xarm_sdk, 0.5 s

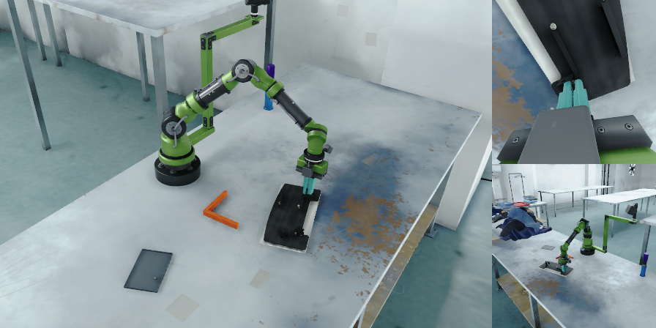R 463 158 40, 0 -5 -100, -100 -7 0, 6. Camera 996 -1009 1005, -47 68 -56, 81 58 3
arm.set_servo_cartesian([463.1, 157.9, 39.9, 179.8, -3.1, -86.2])
arm.set_gripper_position(55)

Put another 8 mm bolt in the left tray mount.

arm.set_servo_cartesian([463.2, 157.9, 32.6, 179.8, -3.1, -86.2])
arm.set_gripper_position(0)
